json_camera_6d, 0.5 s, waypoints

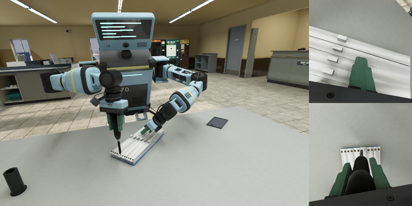R -166 106 645, 2 97 25, -93 -7 35, 34. L -64 165 853, -63 59 51, 41 -30 86, 0. Base. Camera 474, -4 -95 -32
{"right": {"position": [-0.166, 0.106, 0.645], "rotation": [-0.360, 0.239, -0.902, -0.933, -0.069, 0.354], "gripper": 0.034}, "left": {"position": [-0.064, 0.165, 0.853], "rotation": [-0.654, -0.755, 0.056, 0.414, -0.295, 0.861], "gripper": 0.000}, "base": [0.000, 0.000, 0.000]}

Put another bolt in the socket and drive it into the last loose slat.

{"right": {"position": [-0.166, 0.108, 0.646], "rotation": [-0.359, 0.242, -0.901, -0.933, -0.084, 0.349], "gripper": 0.000}, "left": {"position": [-0.064, 0.164, 0.853], "rotation": [-0.654, -0.755, 0.056, 0.414, -0.295, 0.861], "gripper": 0.000}, "base": [-0.001, 0.000, 0.000]}
